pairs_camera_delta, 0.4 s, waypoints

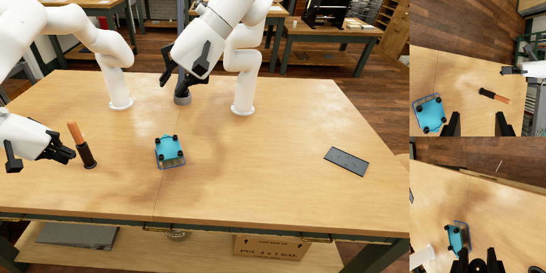R -405 50 643, 65 50 57, -74 57 35, 20. L -75 -133 558, -62 71 35, -77 -44 -47, 38. Camera 1427, 1 -77 -64

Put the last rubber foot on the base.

R: position x=+84 y=-36 z=-19 rotation rx=+25.6 ry=+25.5 rz=+11.6 grip=-20 | L: position x=-1 y=+1 z=+2 rotation rx=-0.2 ry=+0.0 rz=-0.1
